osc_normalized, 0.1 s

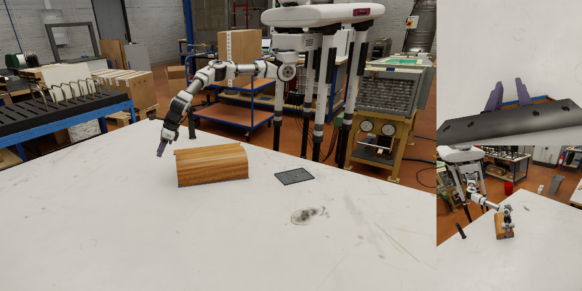R 975 13 145, 43 -19 -88, -40 -92 1, 27. Base. Camera 1309 1057 661, -47 -77 -42, -84 54 -5

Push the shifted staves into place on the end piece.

[-0.063, -0.040, -0.008, 0.063, 0.141, 0.001, 0.51, 0.000, 0.000, 0.000]
